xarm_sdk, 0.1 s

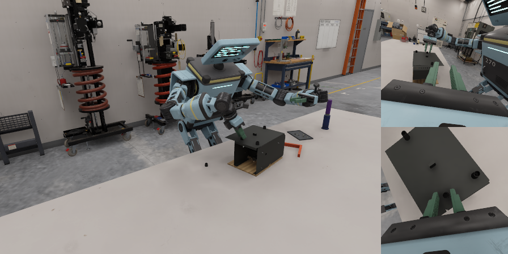R 605 -248 175, 12 49 -87, 97 -24 0, 28. L 579 199 271, -23 -97 1, -97 23 0, 28. Base. Camera 1370 -1034 624, -79 50 -35, 55 83 -4
right.set_servo_cartesian([604.9, -247.5, 175.0, -179.9, -30.0, 76.1])
right.set_gripper_position(220)
left.set_servo_cartesian([578.9, 199.2, 271.3, -6.5, -89.4, 83.3])
left.set_gripper_position(219)
base.move(0.0, 0.0, 0.0)

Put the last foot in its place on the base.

right.set_servo_cartesian([593.1, -262.6, 190.2, -179.9, -30.0, 77.1])
right.set_gripper_position(235)
left.set_servo_cartesian([578.8, 198.9, 271.5, 5.2, -89.4, 71.7])
base.move(0.0, -0.2, 0.0)
